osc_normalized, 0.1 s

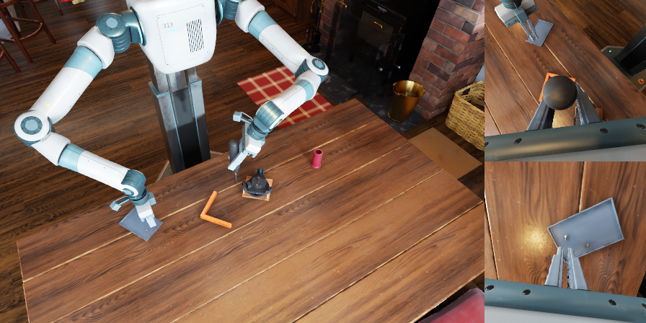R 505 -375 43, -1 4 -100, -100 7 1, 8. L 551 -37 250, -24 -43 -87, -87 50 0, 37. Base. Camera 1318 -409 1220, -58 31 -75, 49 87 -2

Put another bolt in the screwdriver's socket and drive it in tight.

[-0.001, -0.004, -0.004, -0.005, -0.004, 0.003, 0.86, 0.000, 0.000, 0.000, 0.000, 0.000, 0.000, 1.00, 0.000, 0.000, 0.000]
